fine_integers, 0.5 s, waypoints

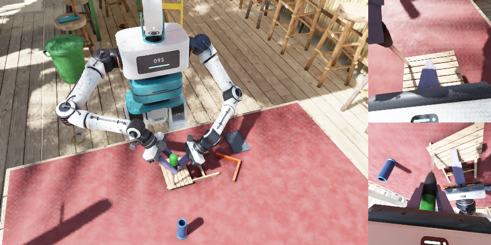R 554 -44 170, 37 52 -77, -82 57 0, 35. L 477 -33 40, 1 -72 -69, -100 0 -1, 0. Base. Camera 1231 -249 1186, -66 23 -72, 32 95 1
55403,-4402,16972,-11506,22069,4132,3499,47693,-3325,3961,17496,-17507,7551,0,0,0,0

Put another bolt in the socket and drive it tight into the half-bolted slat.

55360,-4255,16874,-11507,22092,4150,0,47457,-3107,2895,17609,-17572,7318,0,-17,0,0
